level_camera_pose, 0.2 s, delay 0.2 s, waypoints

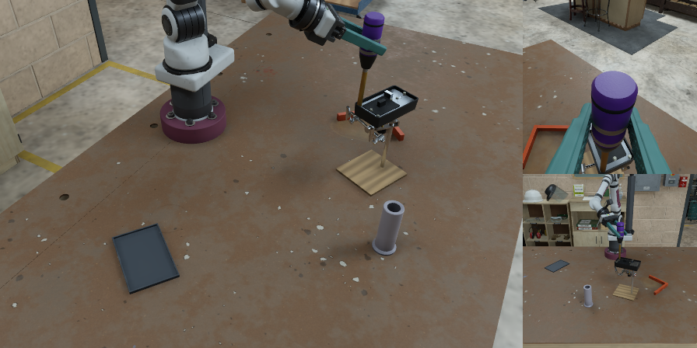R 217 428 871, 87 47 17, 18 2 -98, 37. Camera 767, 0 66 75, 100 -1 0
R554607468587547517518502402037

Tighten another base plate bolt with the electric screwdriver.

R554608468586547520522501402027
